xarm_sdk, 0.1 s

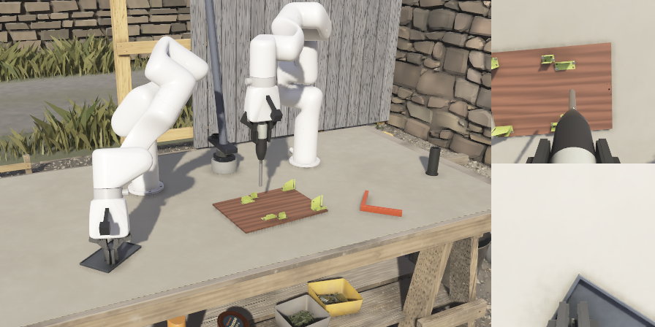R 519 -547 33, 33 -10 -94, -31 -95 0, 6. L 428 -60 279, 0 0 -100, 0 -100 0, 34. Camera 1772 -748 765, -84 40 -36, 43 91 1
right.set_servo_cartesian([519.4, -547.2, 32.8, -179.9, -20.1, -17.9])
right.set_gripper_position(59)
left.set_servo_cartesian([428.5, -59.9, 279.4, 179.8, 0.0, -0.2])
left.set_gripper_position(327)

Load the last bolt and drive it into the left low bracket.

right.set_servo_cartesian([515.4, -550.6, 32.8, -179.8, -20.2, -18.0])
right.set_gripper_position(35)
left.set_servo_cartesian([428.5, -59.8, 280.4, 179.8, -0.1, -0.2])
left.set_gripper_position(190)
